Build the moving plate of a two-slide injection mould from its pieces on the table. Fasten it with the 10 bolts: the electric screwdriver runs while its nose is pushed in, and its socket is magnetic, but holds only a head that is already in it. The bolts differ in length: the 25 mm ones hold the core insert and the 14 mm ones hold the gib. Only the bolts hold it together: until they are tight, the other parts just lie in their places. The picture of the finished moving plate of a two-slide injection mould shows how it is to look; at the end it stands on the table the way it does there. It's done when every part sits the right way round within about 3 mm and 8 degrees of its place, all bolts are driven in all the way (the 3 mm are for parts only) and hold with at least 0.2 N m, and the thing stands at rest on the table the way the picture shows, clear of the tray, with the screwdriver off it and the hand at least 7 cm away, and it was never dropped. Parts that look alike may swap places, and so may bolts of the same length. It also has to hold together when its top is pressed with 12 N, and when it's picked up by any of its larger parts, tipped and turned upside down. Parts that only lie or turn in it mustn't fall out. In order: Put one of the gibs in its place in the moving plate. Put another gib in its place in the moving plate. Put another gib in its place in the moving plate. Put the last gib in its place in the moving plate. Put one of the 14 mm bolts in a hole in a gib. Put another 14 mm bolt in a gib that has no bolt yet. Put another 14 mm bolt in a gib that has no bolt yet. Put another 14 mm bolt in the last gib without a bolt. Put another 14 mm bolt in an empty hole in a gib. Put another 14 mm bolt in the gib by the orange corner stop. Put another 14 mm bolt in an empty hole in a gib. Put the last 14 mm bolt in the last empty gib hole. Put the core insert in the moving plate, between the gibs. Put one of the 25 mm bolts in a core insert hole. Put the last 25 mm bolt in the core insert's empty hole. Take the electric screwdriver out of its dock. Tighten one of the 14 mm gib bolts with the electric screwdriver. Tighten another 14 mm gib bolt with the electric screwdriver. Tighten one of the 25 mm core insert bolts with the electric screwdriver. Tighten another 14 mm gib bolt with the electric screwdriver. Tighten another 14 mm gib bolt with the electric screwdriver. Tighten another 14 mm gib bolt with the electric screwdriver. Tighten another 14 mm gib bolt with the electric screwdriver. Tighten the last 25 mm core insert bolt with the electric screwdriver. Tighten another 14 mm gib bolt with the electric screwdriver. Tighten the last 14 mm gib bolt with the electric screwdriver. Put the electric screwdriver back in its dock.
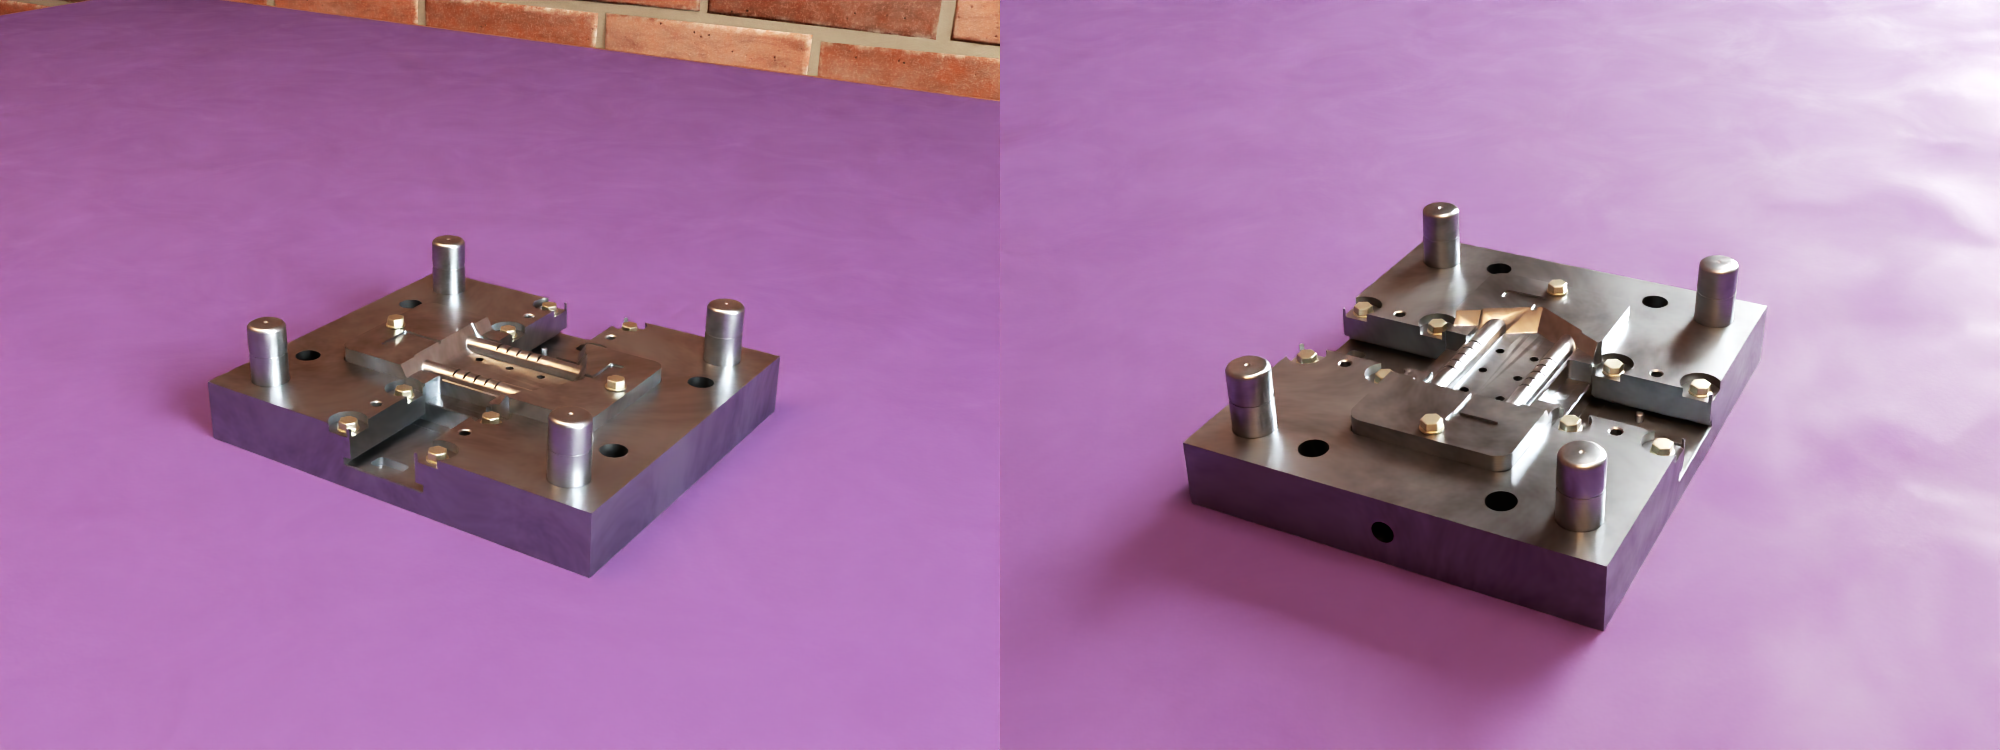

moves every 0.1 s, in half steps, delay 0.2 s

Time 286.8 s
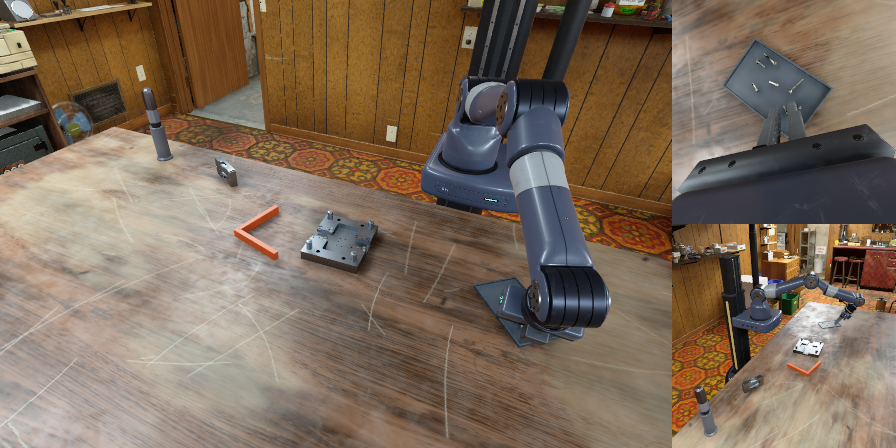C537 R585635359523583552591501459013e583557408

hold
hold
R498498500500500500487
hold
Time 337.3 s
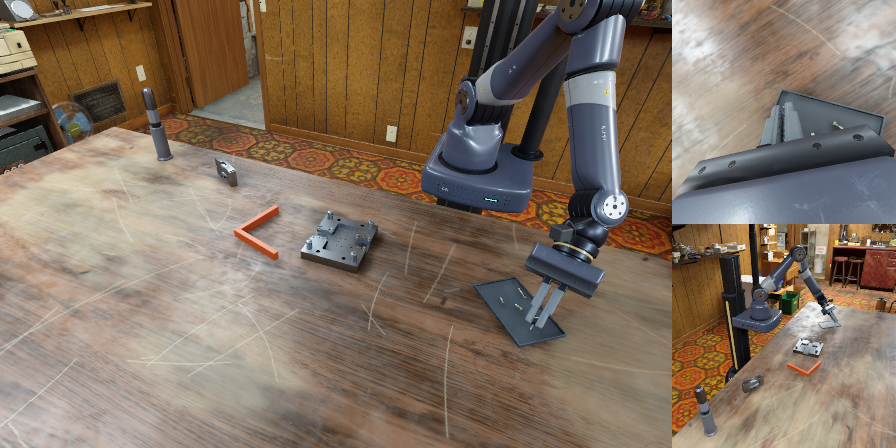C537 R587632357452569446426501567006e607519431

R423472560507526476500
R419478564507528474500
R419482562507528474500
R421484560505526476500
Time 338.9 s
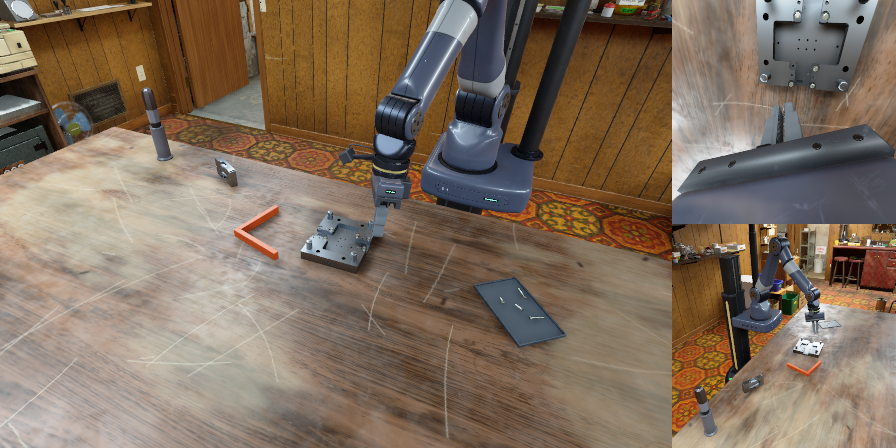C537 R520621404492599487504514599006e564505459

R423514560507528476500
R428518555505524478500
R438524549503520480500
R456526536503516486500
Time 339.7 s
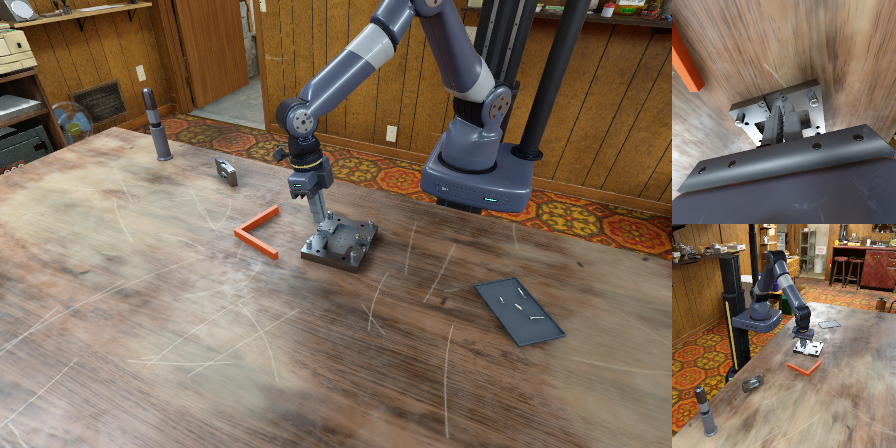C537 R493629424520598493538499593006e538519462

hold
hold
hold
hold
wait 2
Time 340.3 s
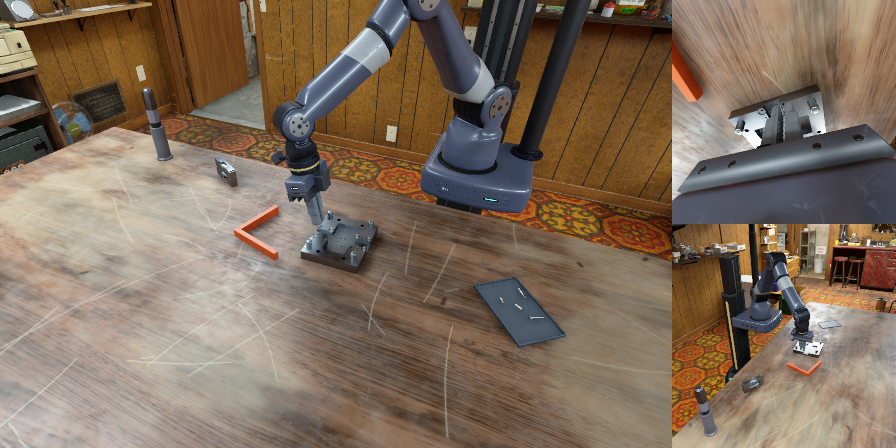C537 R492630425520598493539499592006e537520462

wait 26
R500502500500498500500
R500504500500496502500
R502504500
R502504502
R502504502
R500504502
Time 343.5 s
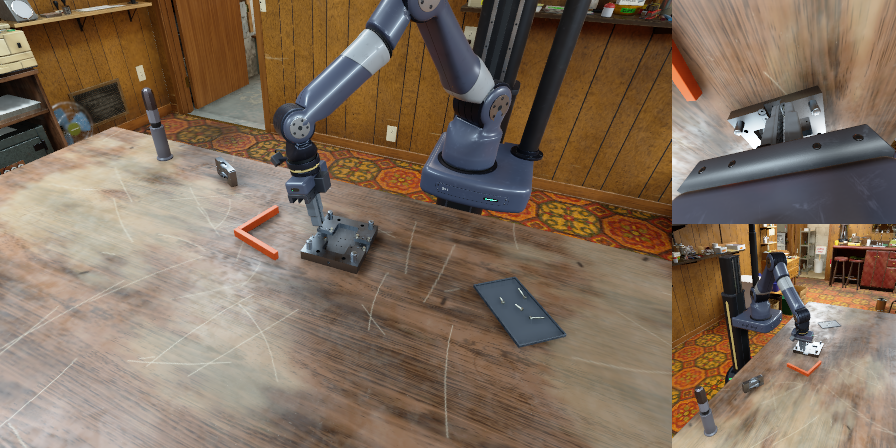C537 R492631425520598493537499593006e537520462

R502502500
hold
R502500500498500496500
R502500498496500490500
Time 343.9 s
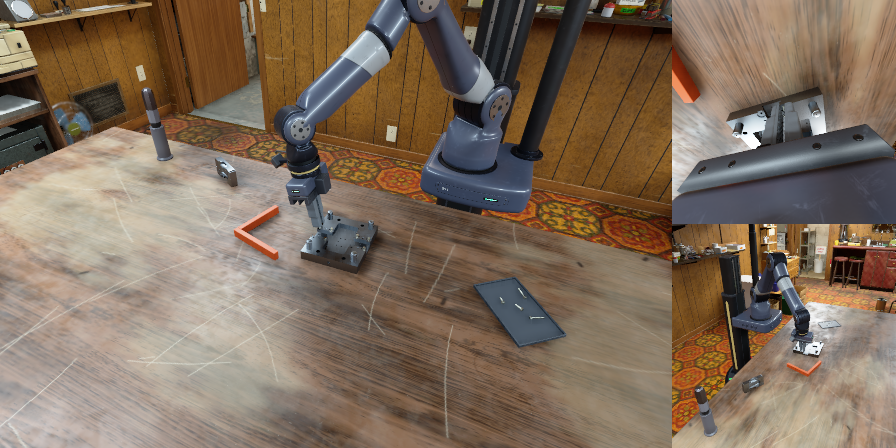C537 R492632425520598493537499593006e537520462

R500500500493500484500
R500500502489500476500
R498502502489500472500
R498502502489500474500
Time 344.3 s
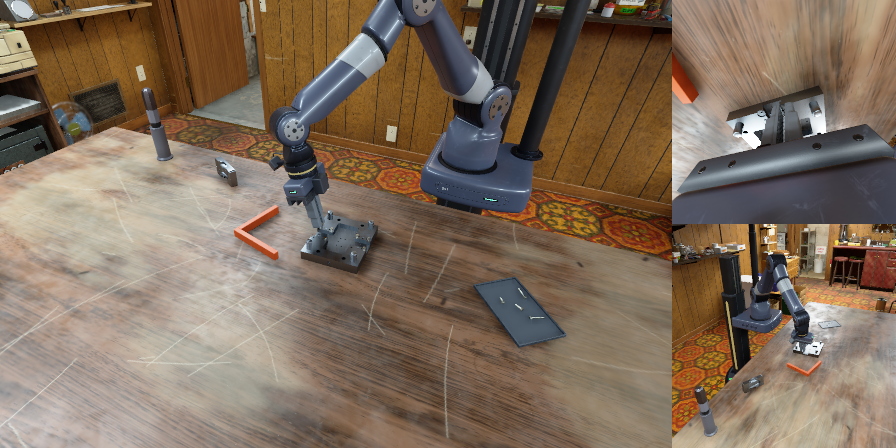C537 R492632424526596490537499593006e534523462

R498502502489500474500
R498502502489500472500
R500502502493500480500
R500500502
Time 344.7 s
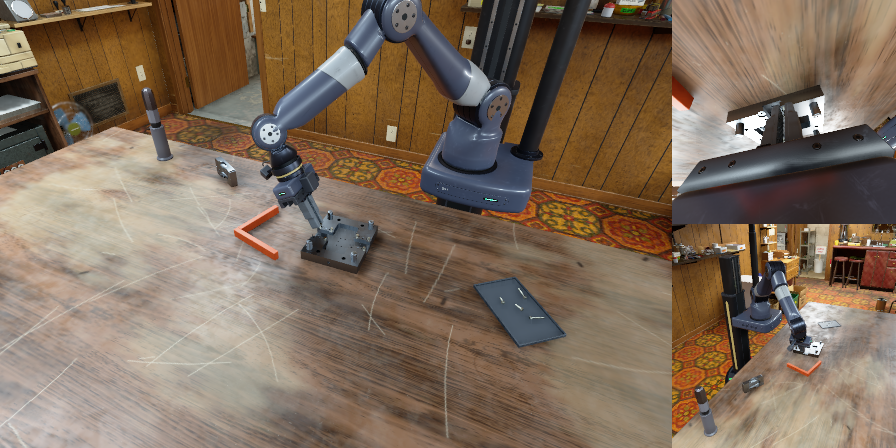C537 R492633425545587482537499593006e526531463

R500498502498500500500
hold
hold
hold
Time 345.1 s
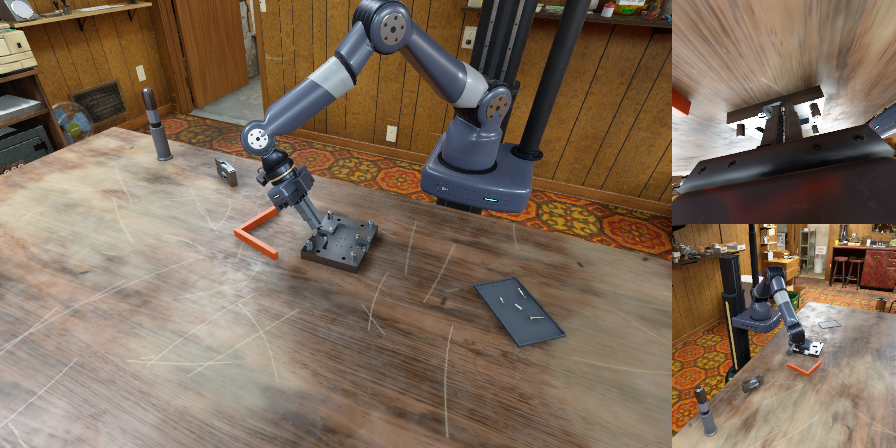C537 R491633425553582480537499593006e523535464

hold
hold
hold
hold
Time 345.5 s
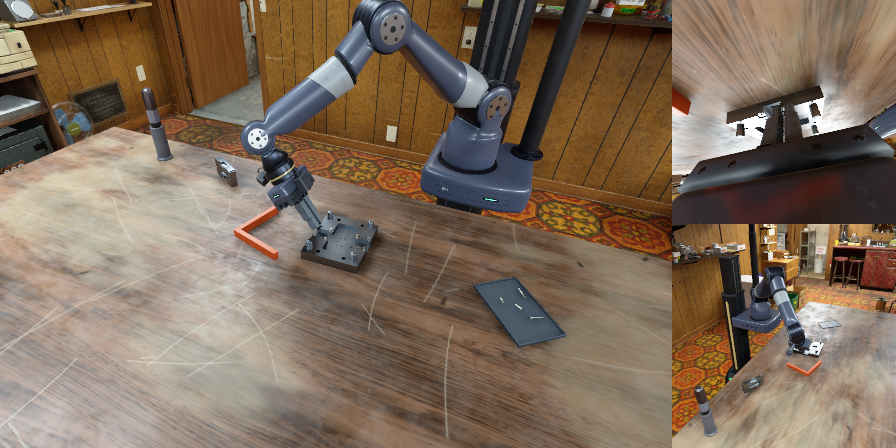C537 R491633425553582479537500593006e523535464

hold
hold
hold
hold
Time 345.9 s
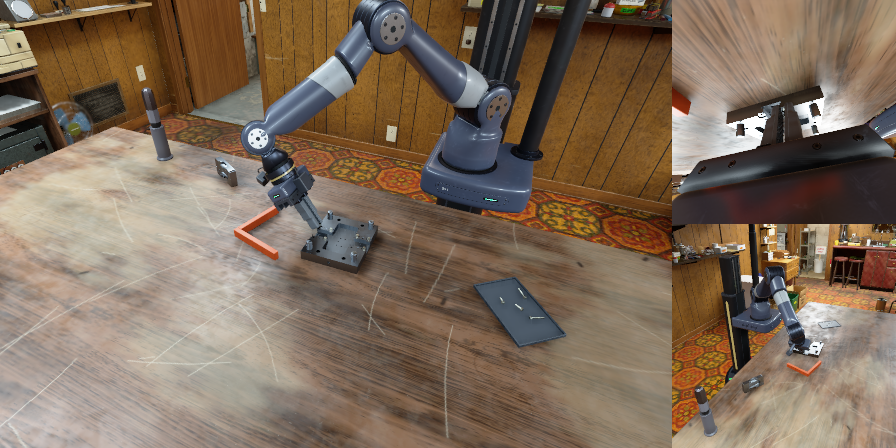C537 R491633425553582479537500593006e523535464

hold
hold
hold
hold
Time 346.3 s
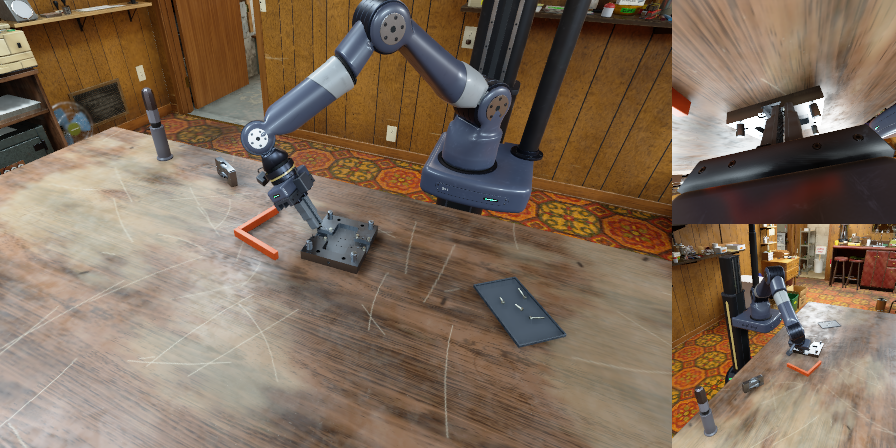C537 R491633425553582479537500593006e523535464

hold
hold
hold
hold
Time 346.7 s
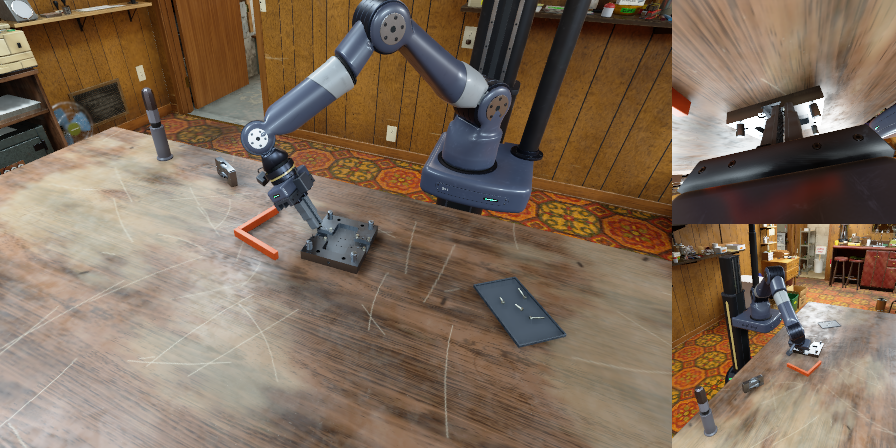C537 R491633425553582479537500593006e523535464

hold
hold
hold
hold
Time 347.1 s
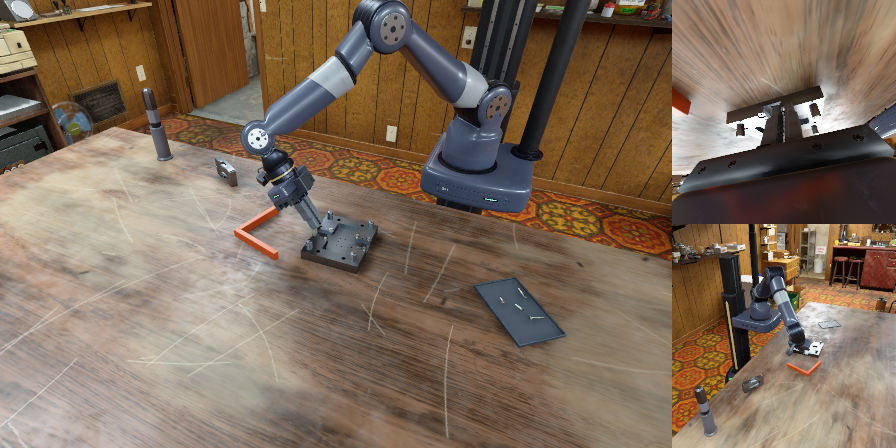C537 R491633425553582479537500593006e523535464

hold
hold
hold
hold
